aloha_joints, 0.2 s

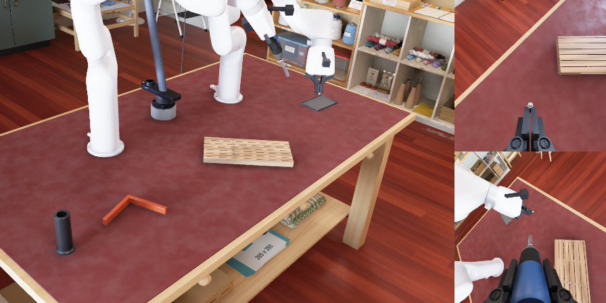R joints 50 -10 -8 112 28 48 -13, 423 81 410, 13 63 -77, 68 -62 -39, 35. L joints -13 -14 7 143 38 40 -82, 495 320 197, 32 -34 -89, -74 -67 -1, 2. Camera 1329 -1255 915, -53 68 -51, 76 65 8
[-0.234, -0.242, 0.121, 2.491, 0.662, 0.700, -1.423, 0.02, 0.875, -0.176, -0.136, 1.961, 0.497, 0.830, -0.225, 0.39]

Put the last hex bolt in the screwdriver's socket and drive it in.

[-0.193, -0.250, 0.041, 2.484, 0.780, 0.831, -1.705, 0.00, 0.882, -0.141, -0.155, 1.950, 0.559, 0.824, -0.285, 0.01]
